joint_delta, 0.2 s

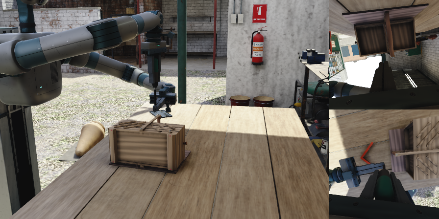R joints 103 -1 -85 79 -78 97 -79, 576 125 1065, 0 0 -100, -34 -94 0, 32. L joints 51 54 -68 95 -23 51 -97, 575 135 932, 0 -100 -9, 100 0 0, 1. Torso joints 666. Base. Camera 962 -1292 1329, -23 94 -26, 97 23 -2

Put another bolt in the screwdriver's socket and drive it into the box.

R496501497503496495501490 L498499504500506501497499 B500500500
